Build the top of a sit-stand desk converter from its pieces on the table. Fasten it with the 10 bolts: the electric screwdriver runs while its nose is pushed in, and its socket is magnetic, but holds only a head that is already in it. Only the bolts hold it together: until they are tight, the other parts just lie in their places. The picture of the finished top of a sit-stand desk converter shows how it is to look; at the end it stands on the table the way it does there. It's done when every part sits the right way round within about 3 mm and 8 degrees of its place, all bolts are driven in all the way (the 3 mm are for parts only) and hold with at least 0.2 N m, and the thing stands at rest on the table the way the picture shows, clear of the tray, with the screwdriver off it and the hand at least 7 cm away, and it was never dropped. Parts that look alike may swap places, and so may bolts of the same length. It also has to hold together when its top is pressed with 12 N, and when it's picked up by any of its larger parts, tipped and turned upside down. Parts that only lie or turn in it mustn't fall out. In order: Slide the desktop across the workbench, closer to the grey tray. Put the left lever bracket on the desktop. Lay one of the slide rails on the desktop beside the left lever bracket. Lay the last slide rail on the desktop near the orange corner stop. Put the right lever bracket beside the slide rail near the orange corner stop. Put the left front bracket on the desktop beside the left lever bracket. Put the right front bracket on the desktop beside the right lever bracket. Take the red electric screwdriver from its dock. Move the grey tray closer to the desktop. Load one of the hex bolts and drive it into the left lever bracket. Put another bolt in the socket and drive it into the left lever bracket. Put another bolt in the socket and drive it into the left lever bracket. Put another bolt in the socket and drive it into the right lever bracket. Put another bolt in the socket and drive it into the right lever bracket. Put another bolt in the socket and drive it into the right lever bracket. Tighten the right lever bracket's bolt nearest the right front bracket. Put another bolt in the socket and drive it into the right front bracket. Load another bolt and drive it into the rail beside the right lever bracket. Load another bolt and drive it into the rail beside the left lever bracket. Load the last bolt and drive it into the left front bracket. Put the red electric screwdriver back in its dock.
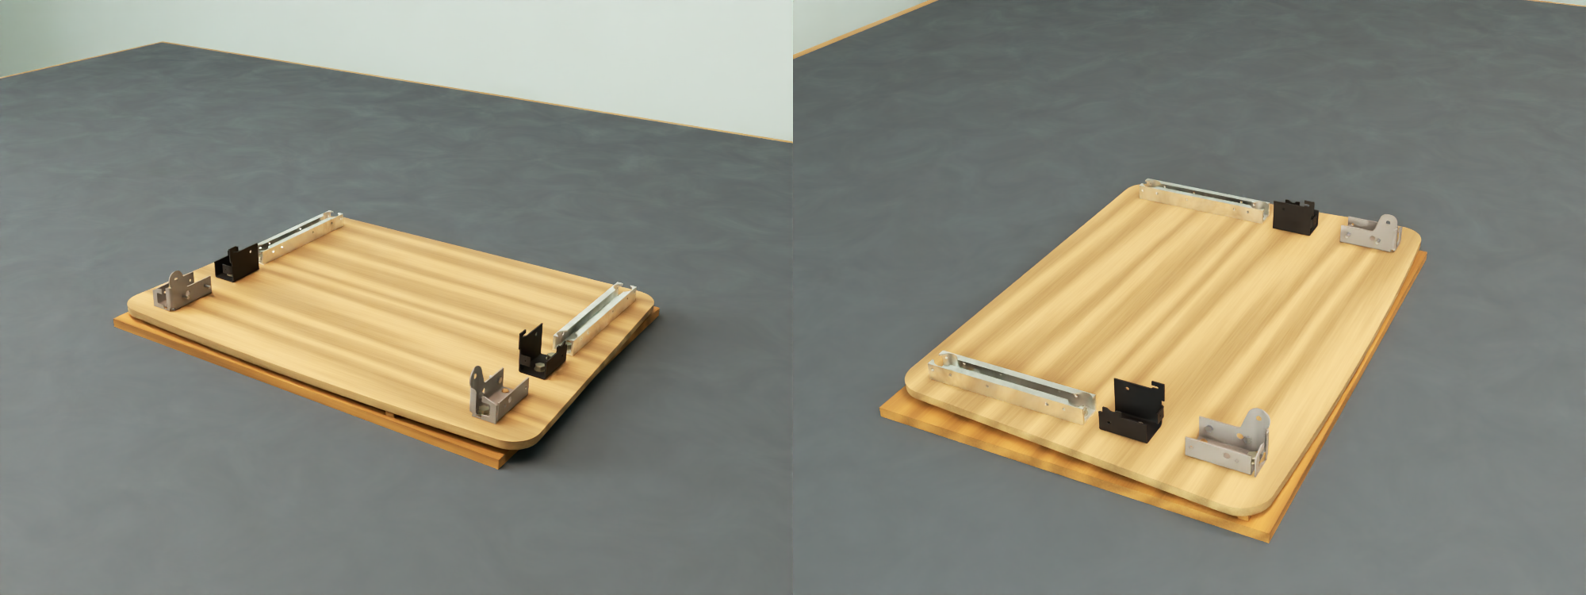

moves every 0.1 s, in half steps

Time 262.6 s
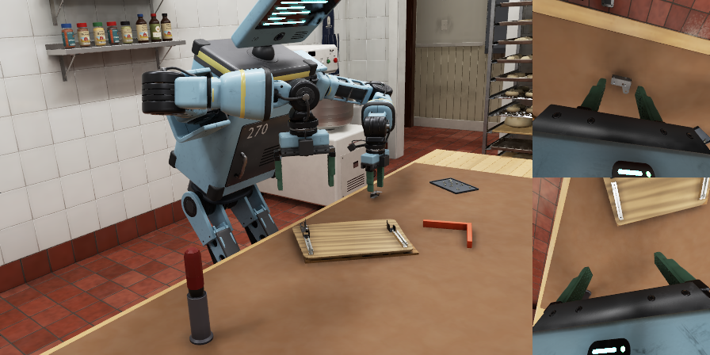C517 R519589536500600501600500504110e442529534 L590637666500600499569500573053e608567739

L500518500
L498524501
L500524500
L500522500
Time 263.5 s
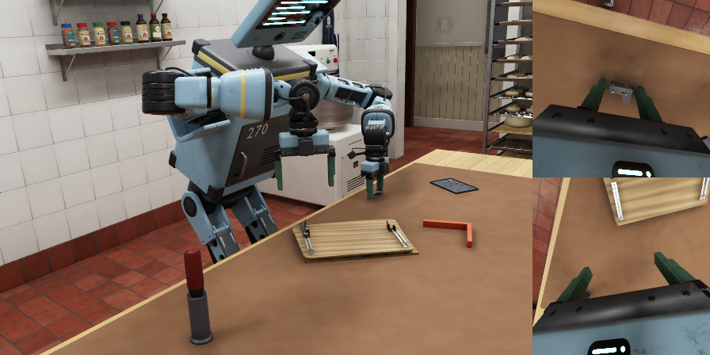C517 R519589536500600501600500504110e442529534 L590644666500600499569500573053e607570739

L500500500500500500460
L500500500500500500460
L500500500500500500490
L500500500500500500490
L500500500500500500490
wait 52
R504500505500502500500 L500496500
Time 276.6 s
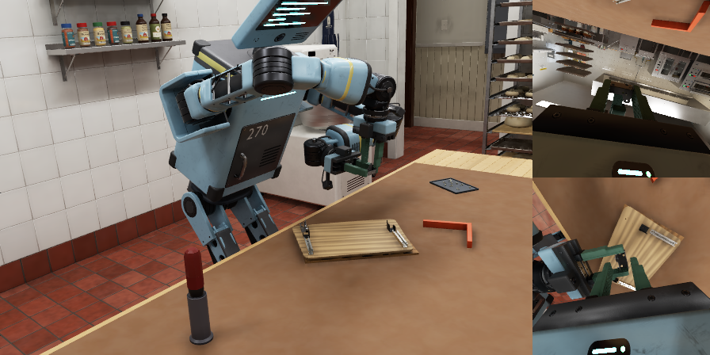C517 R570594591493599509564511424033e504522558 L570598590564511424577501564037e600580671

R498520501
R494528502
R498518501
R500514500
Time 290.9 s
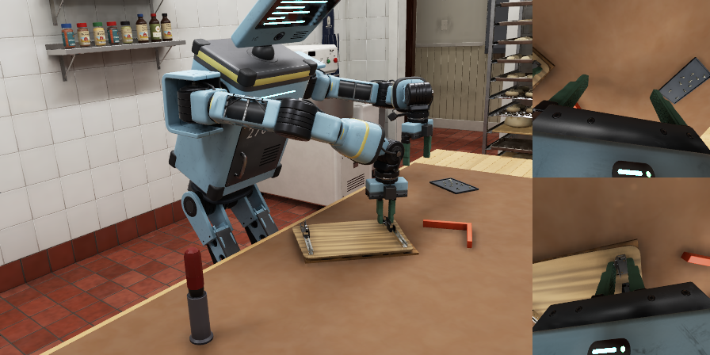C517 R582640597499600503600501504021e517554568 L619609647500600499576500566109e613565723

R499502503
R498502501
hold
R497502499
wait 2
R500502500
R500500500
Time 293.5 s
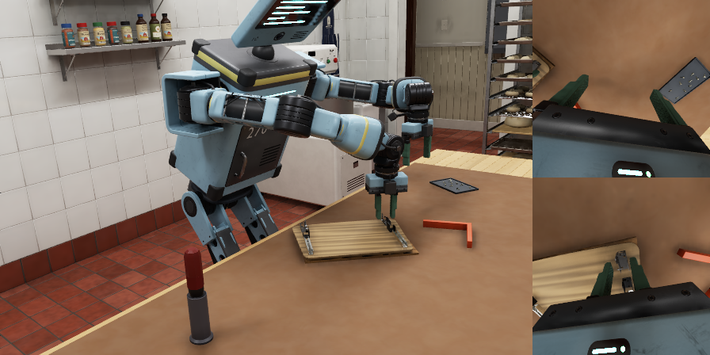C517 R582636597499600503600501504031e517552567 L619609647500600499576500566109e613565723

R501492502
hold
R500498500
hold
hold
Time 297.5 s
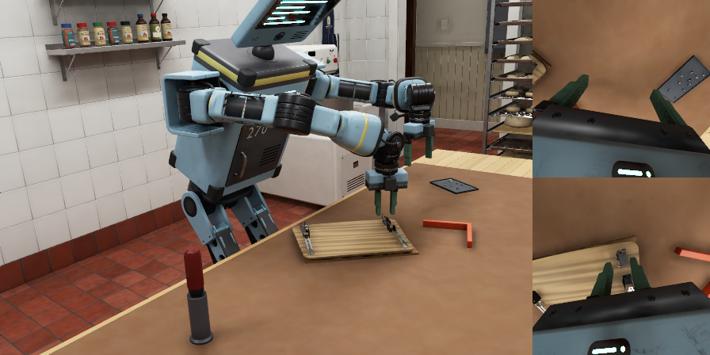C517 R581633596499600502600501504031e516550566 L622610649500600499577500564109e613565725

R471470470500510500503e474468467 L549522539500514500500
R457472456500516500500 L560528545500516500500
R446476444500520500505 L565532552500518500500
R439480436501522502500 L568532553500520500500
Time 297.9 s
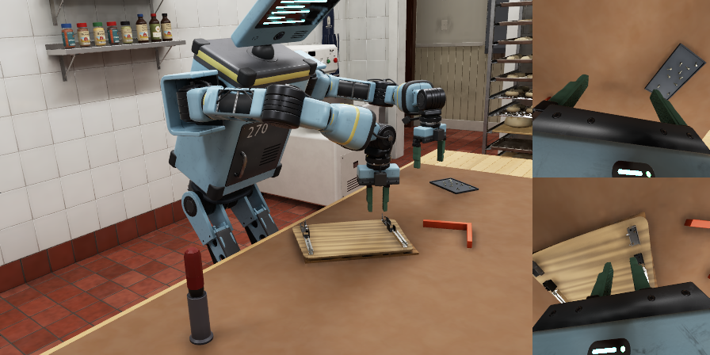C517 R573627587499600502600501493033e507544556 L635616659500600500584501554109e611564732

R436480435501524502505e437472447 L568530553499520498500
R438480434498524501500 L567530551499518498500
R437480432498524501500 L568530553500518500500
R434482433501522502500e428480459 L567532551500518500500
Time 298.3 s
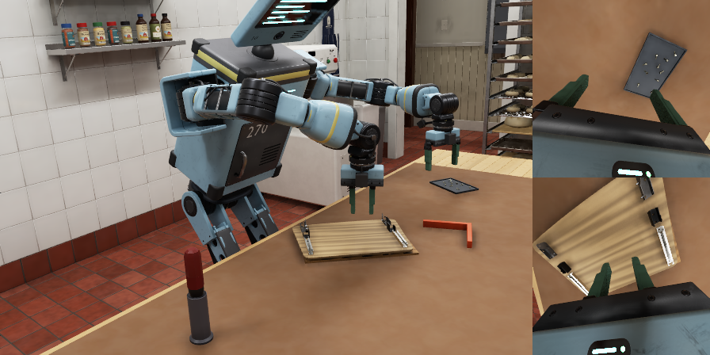C517 R559622572499600502597501474038e492538545 L650623671499600499591501541109e610564736

R434480433501522502505 L562528545499516498500
R436478435500524500500 L548520535501512497500
R435480437498524501500e425484473 L530514523502508499500
R434480435499524503500 L517508511
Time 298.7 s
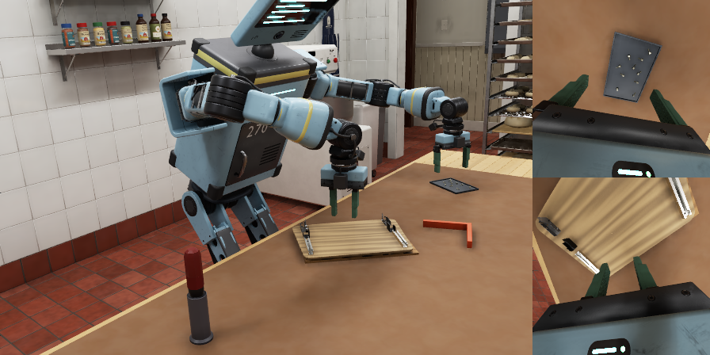C517 R546618560500600502591501459043e475534537 L660627678500600500595500533109e610565736

R434482435501524502505 L505504502499502498500
R433482436501524502500e421490485
R435478437498522501500 L500498500e503500503
R436476435498524501500e424490493 L502500499500500500500
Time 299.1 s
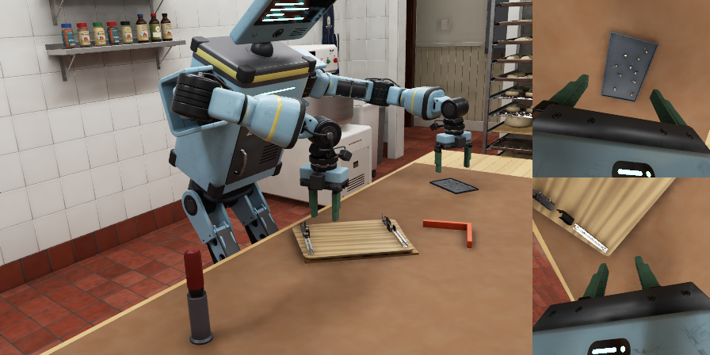C517 R531613545500600502582501443048e457532533 L661628679501600499595500531109e610564736

R433482436501524502504
R438468434499524498500
R433484436499524503500
R436480435498524501500e438500507
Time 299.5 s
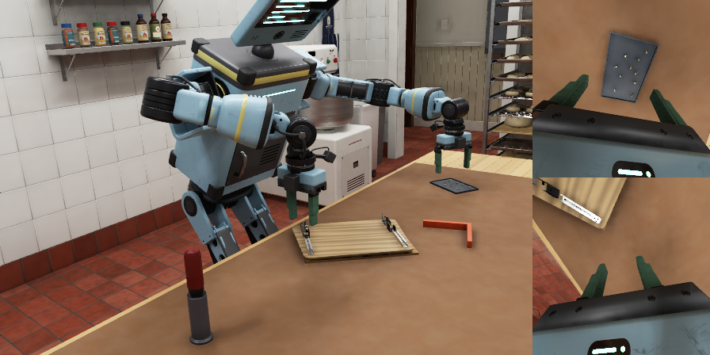C517 R515608529500600501569501428052e441532533 L661628679500600499595500531109e610565736

R436480435500524500505
R438482434500522500500
R438484434499522503500e450520509
R437480432498524501500
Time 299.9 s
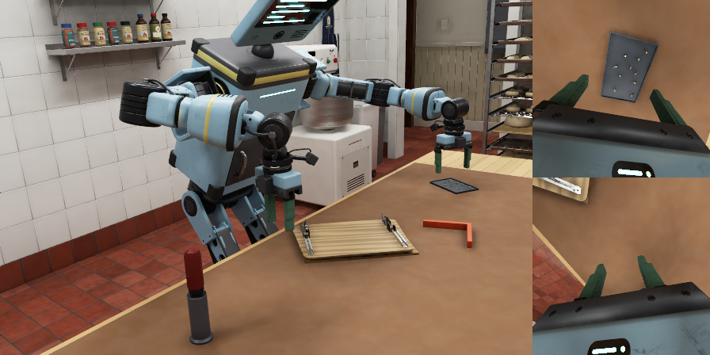C517 R501604514500600501555501416057e428535535 L662628679500600499595500531109e610565736

R438480434498524501504
R436478433498524501500
R434482433500524500500
R433482432500524500500
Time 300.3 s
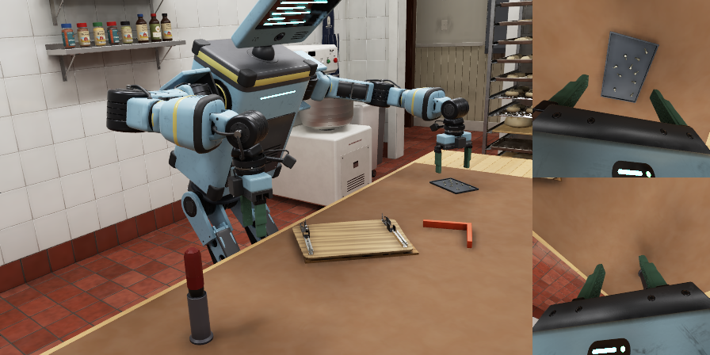C517 R487600499500600501538501408061e420538537 L662628679500600499595500531109e610565736

R434482433498524501505e483498506
R436478435498524501500
R437476436498522501500
R437482436501522502500
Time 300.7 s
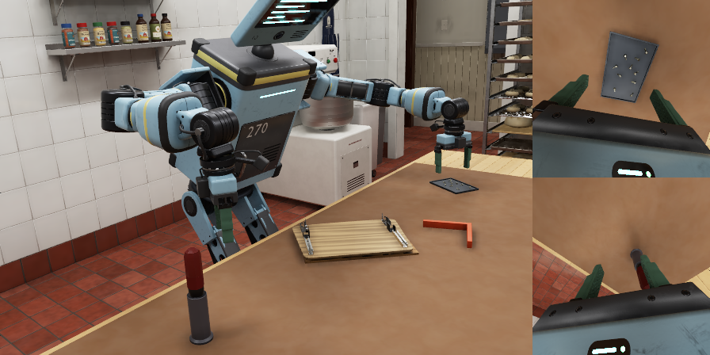C517 R472595484500600500521500402066e417537539 L662628679500600500595500531109e610565736

R442480439500522500504
R450484448498520501500
R459488460498516501500
R470490473498510501500
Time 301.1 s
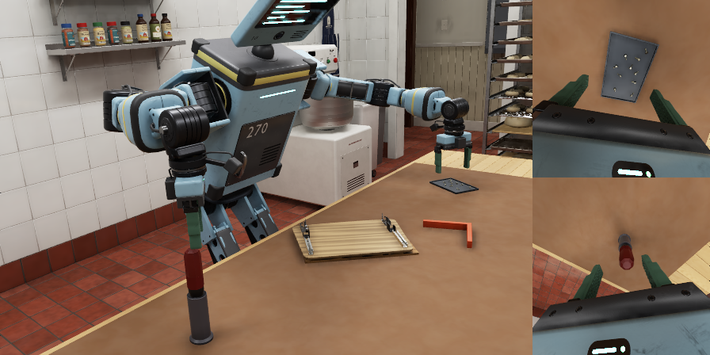C517 R462592474500600500507500400070e419537538 L661628679500600499595500531109e610565736

R483494483498506501500
R493498494
hold
hold
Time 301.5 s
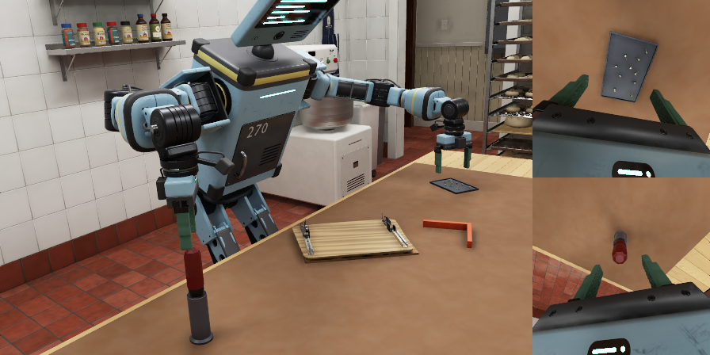C517 R458591471500600500504500400070e419537538 L662628679500600499595500531109e610565736

hold
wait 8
R500500500500500500496
R500504500500502500500
R500508500500506500492e502494499
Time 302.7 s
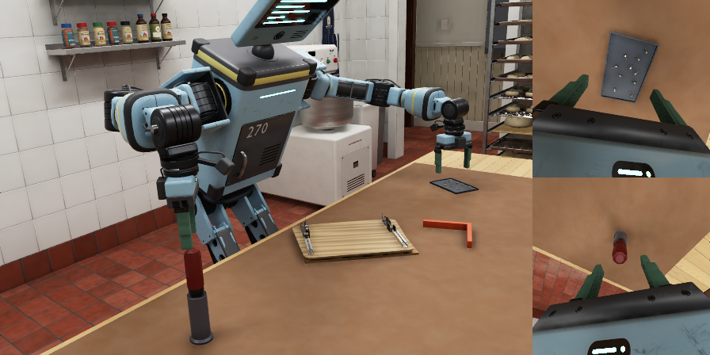C517 R458591471500600500503500400066e419537538 L662628679500600499595500531109e610565736

R503516501500512500500
R505526502500516500494
R503540503500516500500
R501544504500514500500 L500498500
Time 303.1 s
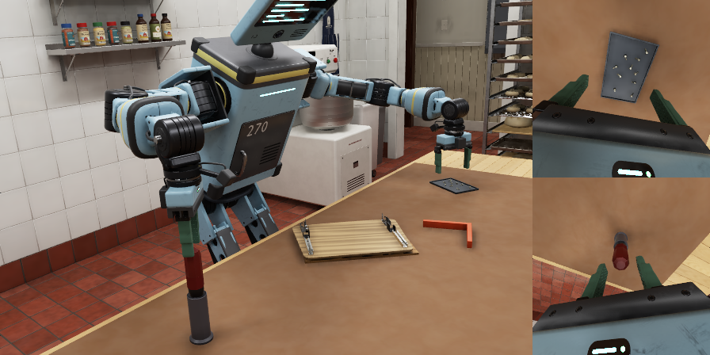C517 R459596471500600500494500400052e419538538 L661628679500600500595500531109e610564736

R501550502500508500500
R500554500
R500550500
R500542500
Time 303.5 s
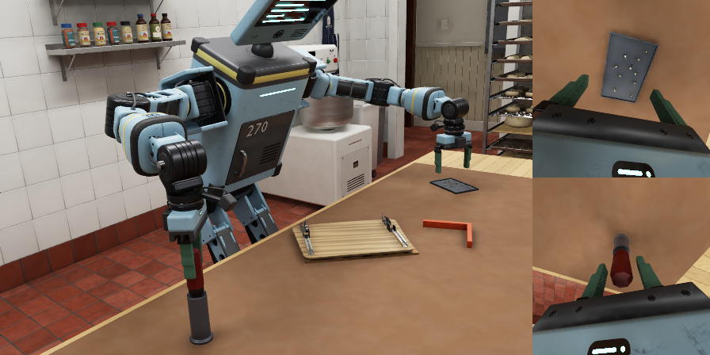C517 R459608471500600500489500401052e420541537 L661628679500600499595500531109e610564736

R500532500
R500522500
R500512500
hold
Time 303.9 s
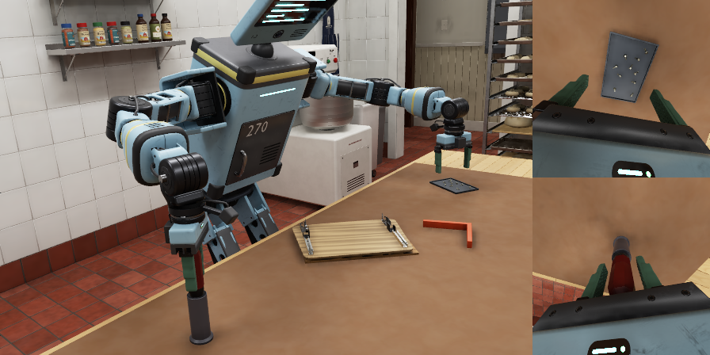C517 R459613471500600500489500401052e420543537 L661628679500600499595500531109e610564736

hold
R500498500500502500460
R500498500500502500460
R500500500500500500460
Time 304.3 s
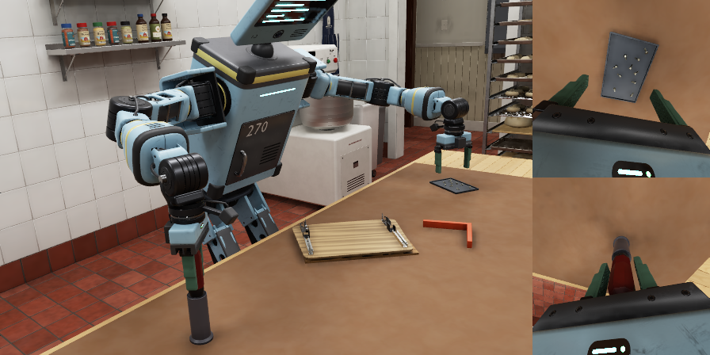C517 R459613471500600500488500401044e420543537 L662628679500600499595500531109e610564736

R500500500500500500464
hold
hold
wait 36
L500506500
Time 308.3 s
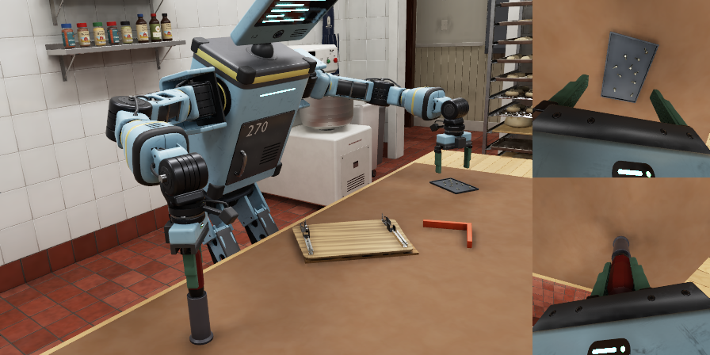C517 R459613471500600499488499401030e420543537 L662628679500600499595500531109e610564736

L503512501
L506522504
L507532506
L505540507
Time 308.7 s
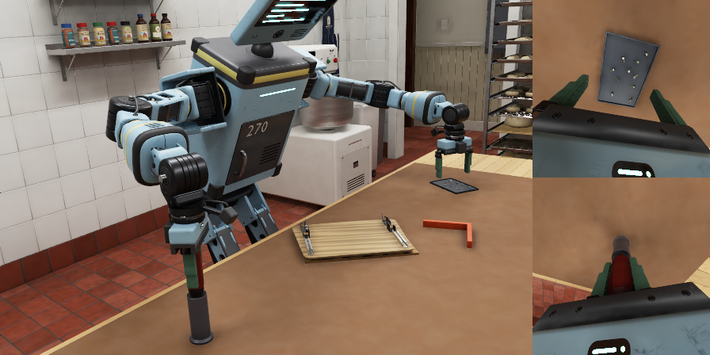C517 R459613471500600499488499401030e420543537 L663634680500600500595500531109e609566735

L504538505
L505534502500502500500
L503528501
L501518502
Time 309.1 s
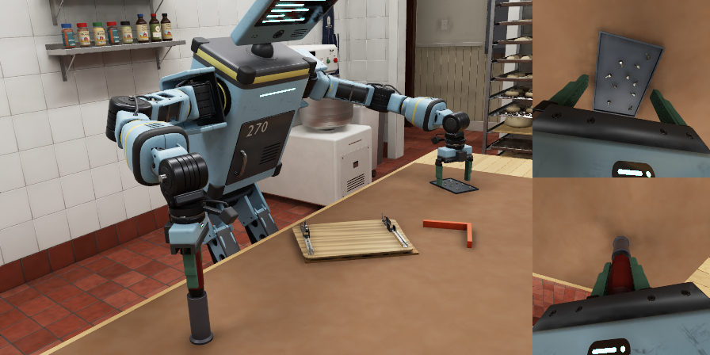C517 R459613471500600499488499401030e420543537 L663641681500600500595500530109e609569733

L501510502
L500506500
hold
hold
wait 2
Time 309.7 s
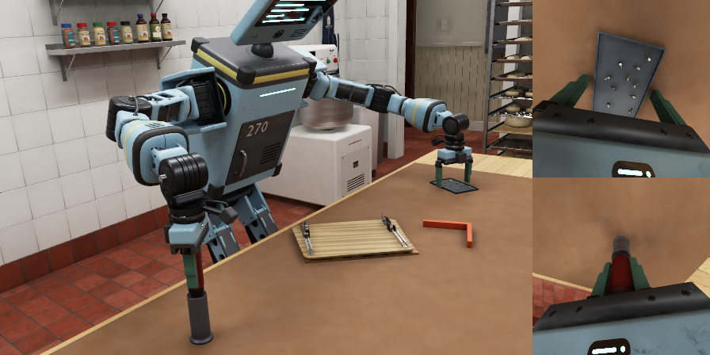C517 R459613471500600499488499401030e420543537 L663642681500600500595500530109e609569733

L502502499
L500506500
L500508500
L500510500
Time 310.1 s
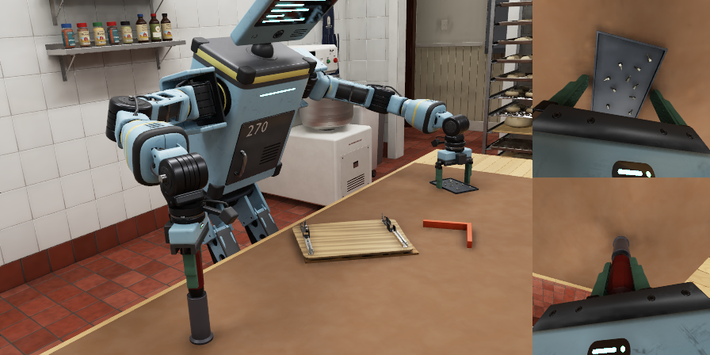C517 R459613471500600499488499401030e420543537 L663643681500600500595500530109e609570732

L502510499
L502510499
R500500500 L500500500
hold
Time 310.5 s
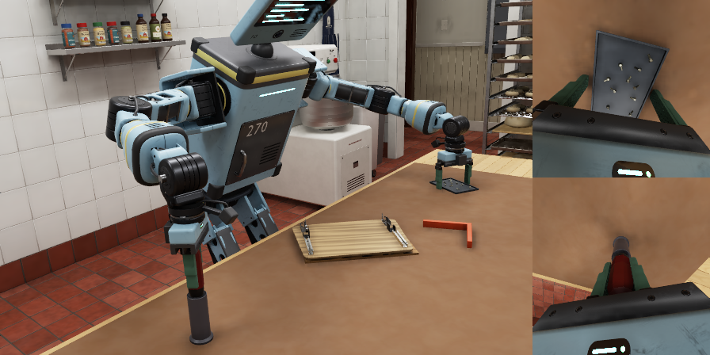C517 R459613471500600500488500401030e420543537 L663644681500600500595500530109e609570732

hold
hold
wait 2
L503500501500500500478
hold
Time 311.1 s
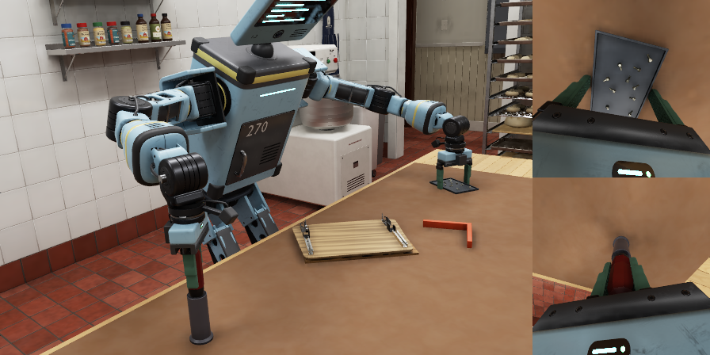C517 R459613471500600500488500401030e420543537 L664644681500600500595500530097e609570732

L500498500
hold
hold
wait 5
R500492500 L500494500
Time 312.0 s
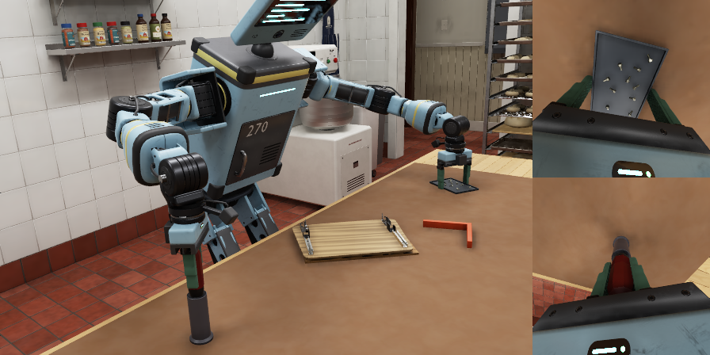C517 R459613471500600500488500401030e420543537 L664644681500600500595500530096e609570732

R500480500 L500490500
R497454499 L500478500
R496432500 L500466500
R498416501 L499452498
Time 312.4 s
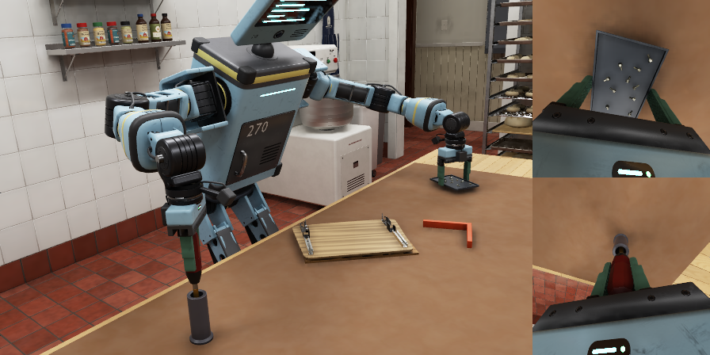C517 R459604471500600500488500401030e419541537 L664641681500600500595500530096e609569733

R498410501 L499452498
R500412500 L502456499
R500422500 L500462500
R500440500e506476500 L498470501
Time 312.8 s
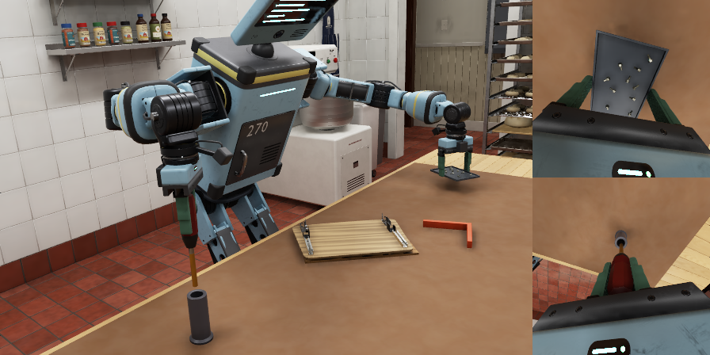C517 R459584471500600500488500401030e419536538 L664632681500600500595500530096e609566734

R500464500 L500478500
R500482500 L500486500
hold
hold
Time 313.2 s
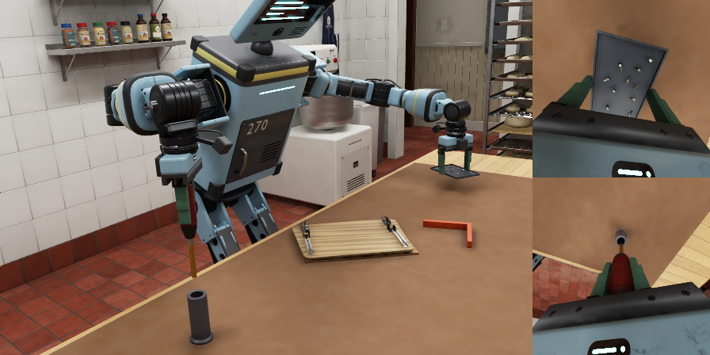C517 R459581471500600500488500401030e420534538 L664630681500600500595500530096e609565734

hold
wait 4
B500499500
B500494500
R498500501 B501486500
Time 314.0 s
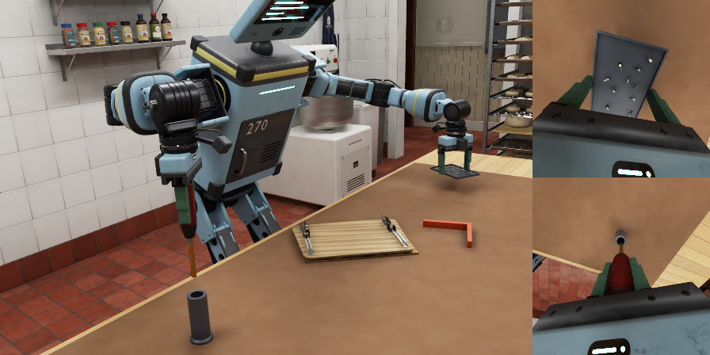C517 R459580471500600500488499401030e419534537 L663630680500600499595500530096e609564734

B501479500
B501475500
B501477500
B501482500
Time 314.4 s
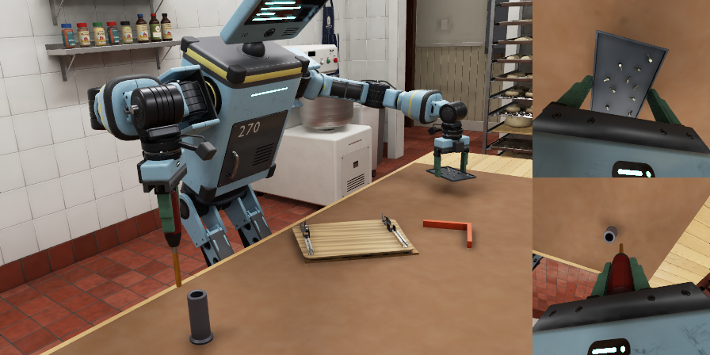C517 R453581464500600500488500401030e413534529 L657630673500600500595500530096e602564726

B500491500
hold
hold
hold
